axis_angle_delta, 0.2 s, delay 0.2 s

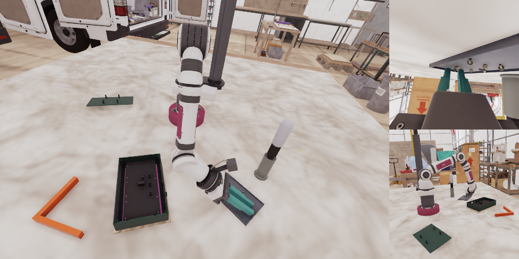R 390 294 777, -1 84 -54, -100 -1 0, 14. Camera 697 155 1258, -78 -12 -62, -23 97 10

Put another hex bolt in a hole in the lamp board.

position: -0.1 0.1 0.1; rotation: -0.98 0.13 0.14 0.2; gripper: 0.0
